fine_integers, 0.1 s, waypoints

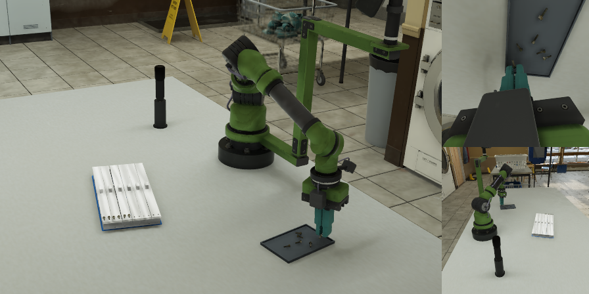R 94 485 794, -6 2 -100, 41 -91 -4, 6. Camera 950 1445 1538, -47 -79 -40, -87 50 3
9397,48548,79418,-30373,-6534,900,608

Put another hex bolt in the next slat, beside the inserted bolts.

9901,47917,79429,-27972,-15256,948,33
